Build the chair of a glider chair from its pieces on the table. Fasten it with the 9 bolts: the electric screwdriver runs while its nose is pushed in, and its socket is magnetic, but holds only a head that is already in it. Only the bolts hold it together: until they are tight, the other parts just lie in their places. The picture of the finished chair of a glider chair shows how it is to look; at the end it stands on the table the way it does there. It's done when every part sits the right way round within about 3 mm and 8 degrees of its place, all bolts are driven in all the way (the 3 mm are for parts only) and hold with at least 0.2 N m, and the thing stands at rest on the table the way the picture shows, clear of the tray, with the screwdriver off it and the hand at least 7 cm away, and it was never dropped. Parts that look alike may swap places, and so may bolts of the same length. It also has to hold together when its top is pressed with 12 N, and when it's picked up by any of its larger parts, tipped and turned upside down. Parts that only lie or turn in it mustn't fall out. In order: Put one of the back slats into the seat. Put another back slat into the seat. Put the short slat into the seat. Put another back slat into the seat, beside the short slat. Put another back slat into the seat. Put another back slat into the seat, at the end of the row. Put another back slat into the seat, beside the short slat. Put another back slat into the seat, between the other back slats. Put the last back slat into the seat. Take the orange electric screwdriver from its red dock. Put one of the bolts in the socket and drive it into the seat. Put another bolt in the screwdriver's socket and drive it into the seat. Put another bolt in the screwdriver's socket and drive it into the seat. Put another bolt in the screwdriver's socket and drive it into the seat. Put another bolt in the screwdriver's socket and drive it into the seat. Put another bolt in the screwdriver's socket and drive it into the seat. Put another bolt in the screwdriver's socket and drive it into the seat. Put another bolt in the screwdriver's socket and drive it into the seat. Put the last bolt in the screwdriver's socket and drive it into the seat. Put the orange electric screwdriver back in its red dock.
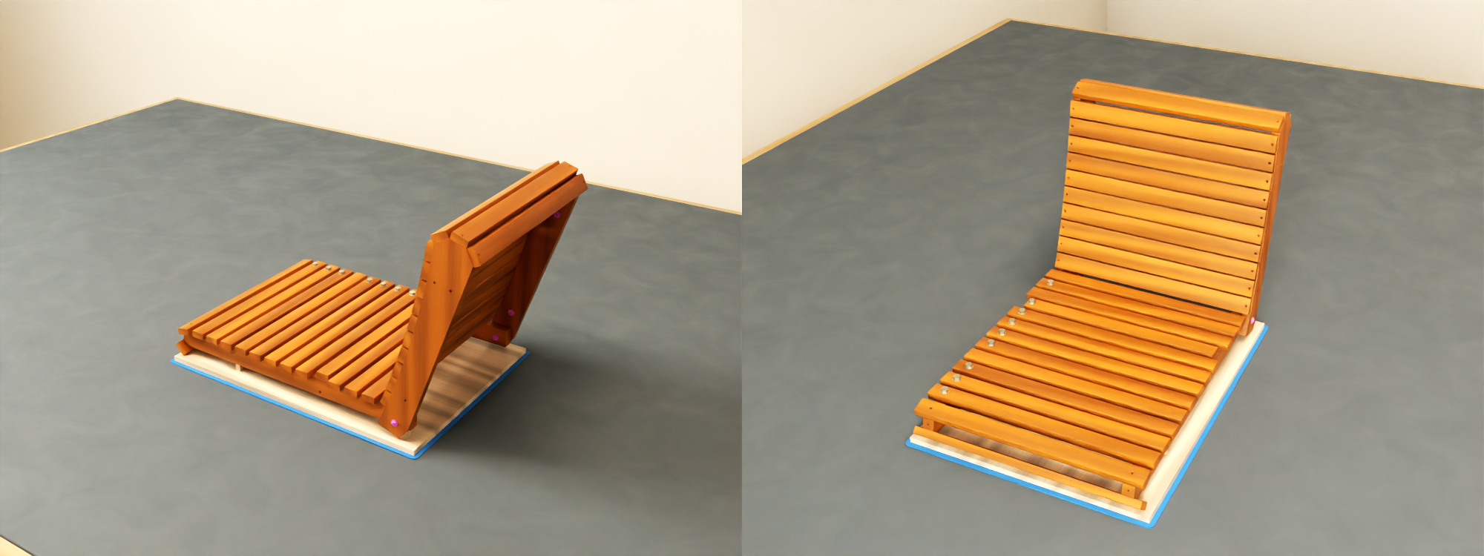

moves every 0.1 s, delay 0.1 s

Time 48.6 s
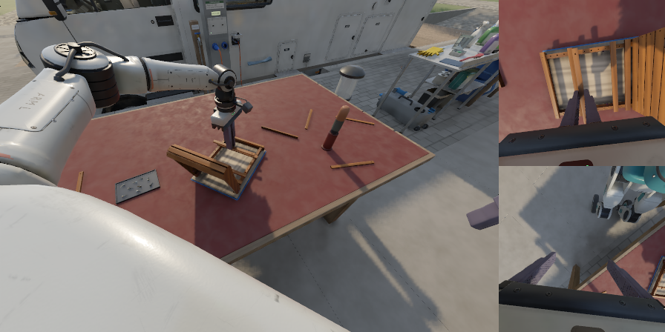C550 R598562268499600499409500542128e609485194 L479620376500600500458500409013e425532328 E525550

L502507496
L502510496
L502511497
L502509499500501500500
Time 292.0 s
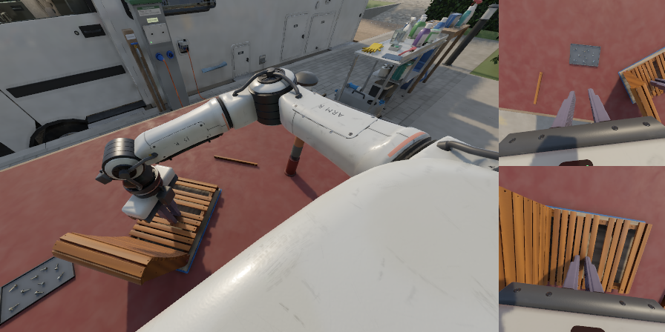C550 R441625303500600501523499597012e509540327 L377573241500600500557500582033e380518167 E465550

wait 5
R500500500500500500515
R500500500500500500505
hold
hold
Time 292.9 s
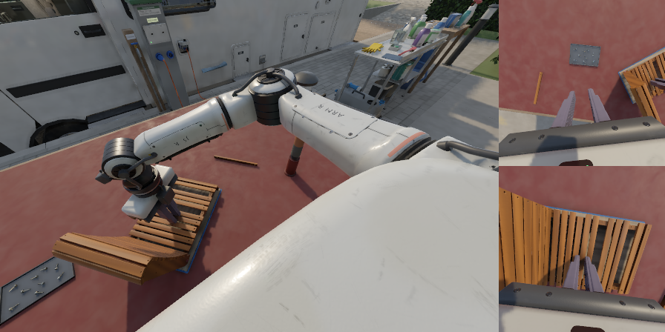C550 R441625303500600501523499597012e509540327 L377573241500600500557500582033e380518167 E465550

hold
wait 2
R501499500
R501497500500500500509
R503493499
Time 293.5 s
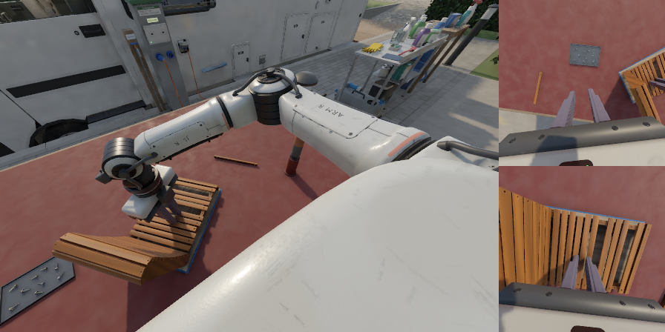C550 R441624303500600501523499597017e509540327 L377573241500600500557500582033e380518167 E465550

R506488498500500500515
R508488498
R507491499
R505495499
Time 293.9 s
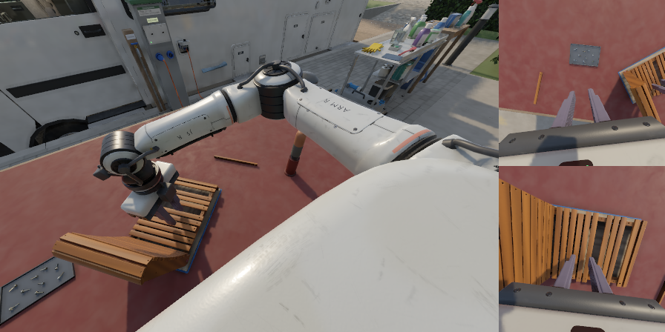C550 R444620302500600501523499597032e512537329 L377573241500600500557500582033e380518167 E465550

hold
hold
hold
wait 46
E510500
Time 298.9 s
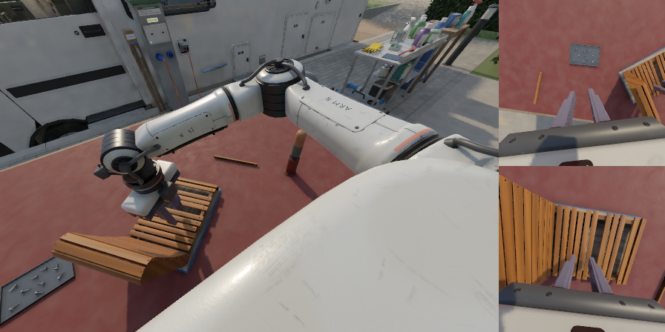C550 R444619302500600501523499597032e512537329 L377573241500600500557500582033e380518167 E465550

E532500
E564500
E597500
E625500
